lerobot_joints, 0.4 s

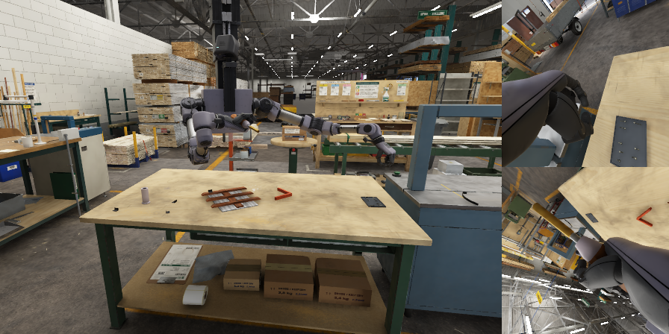R joints 45 -5 76 -90 95 -51, 541 28 1304, -3 80 60, -18 58 -79, 0, tips 35 63 104, 21 37 69, 5 36 68, -11 31 64, -25 29 61. L joints 25 65 49 66 -59 -17, 429 814 984, 0 0 -100, -93 -37 0, 2, tips 16 -34 108, 22 -58 110, 5 -43 74, -11 -40 66, -27 -38 59. Torso joints 479. Base. Camera 1697 -275 1384, -94 24 -26, 24 97 0
{"right_j1.pos": 45.5, "right_j2.pos": -4.7, "right_j3.pos": 76.3, "right_j4.pos": -90.3, "right_j5.pos": 95.2, "right_j6.pos": -50.6, "right_grip.pos": 0, "right_thumb_x.pos": 35.4, "right_thumb_y.pos": 62.9, "right_thumb_z.pos": 103.6, "right_index_x.pos": 21.1, "right_index_y.pos": 37.1, "right_index_z.pos": 68.5, "right_middle_x.pos": 5.0, "right_middle_y.pos": 35.7, "right_middle_z.pos": 68.5, "right_ring_x.pos": -10.6, "right_ring_y.pos": 31.4, "right_ring_z.pos": 64.4, "right_little_x.pos": -25.3, "right_little_y.pos": 29.5, "right_little_z.pos": 61.5, "left_j1.pos": 25.2, "left_j2.pos": 65.3, "left_j3.pos": 49.3, "left_j4.pos": 66.0, "left_j5.pos": -58.8, "left_j6.pos": -17.2, "left_grip.pos": 2, "left_thumb_x.pos": 15.6, "left_thumb_y.pos": -34.0, "left_thumb_z.pos": 108.3, "left_index_x.pos": 21.9, "left_index_y.pos": -58.4, "left_index_z.pos": 109.6, "left_middle_x.pos": 5.0, "left_middle_y.pos": -43.5, "left_middle_z.pos": 74.4, "left_ring_x.pos": -11.3, "left_ring_y.pos": -39.8, "left_ring_z.pos": 66.1, "left_little_x.pos": -27.1, "left_little_y.pos": -38.0, "left_little_z.pos": 59.5, "t1.pos": 479.2, "forward.pos": 0.0, "left.pos": 0.0, "turn_left.pos": 0.0}

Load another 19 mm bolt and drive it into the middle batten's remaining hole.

{"right_j1.pos": 43.4, "right_j2.pos": -4.5, "right_j3.pos": 75.6, "right_j4.pos": -90.8, "right_j5.pos": 95.7, "right_j6.pos": -53.5, "right_grip.pos": 0, "right_thumb_x.pos": 34.5, "right_thumb_y.pos": 65.5, "right_thumb_z.pos": 102.2, "right_index_x.pos": 21.1, "right_index_y.pos": 44.1, "right_index_z.pos": 57.6, "right_middle_x.pos": 6.0, "right_middle_y.pos": 45.6, "right_middle_z.pos": 57.8, "right_ring_x.pos": -10.5, "right_ring_y.pos": 41.5, "right_ring_z.pos": 52.7, "right_little_x.pos": -26.3, "right_little_y.pos": 38.4, "right_little_z.pos": 47.5, "left_j1.pos": 28.6, "left_j2.pos": 62.4, "left_j3.pos": 44.0, "left_j4.pos": 64.2, "left_j5.pos": -57.5, "left_j6.pos": -21.5, "left_grip.pos": 2, "left_thumb_x.pos": 15.7, "left_thumb_y.pos": -34.1, "left_thumb_z.pos": 108.3, "left_index_x.pos": 22.2, "left_index_y.pos": -58.4, "left_index_z.pos": 109.6, "left_middle_x.pos": 5.0, "left_middle_y.pos": -43.3, "left_middle_z.pos": 73.9, "left_ring_x.pos": -11.5, "left_ring_y.pos": -39.8, "left_ring_z.pos": 66.2, "left_little_x.pos": -27.4, "left_little_y.pos": -37.9, "left_little_z.pos": 58.7, "t1.pos": 432.2, "forward.pos": 0.0, "left.pos": 0.0, "turn_left.pos": 0.0}
